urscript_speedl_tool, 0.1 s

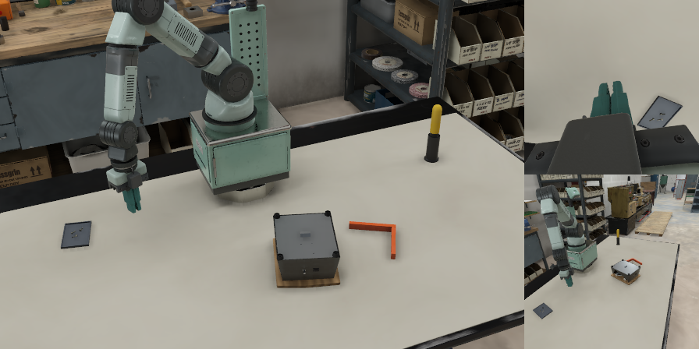R -383 1057 1502, 5 100 -4, -74 1 -67, 6. Camera 1198, -2 54 84, 100 3 0

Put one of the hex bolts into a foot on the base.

speedl(in_tool([0.198, -0.141, -0.019, 0.21, 0.55, -1.23]), a=5)
rq_move(244)
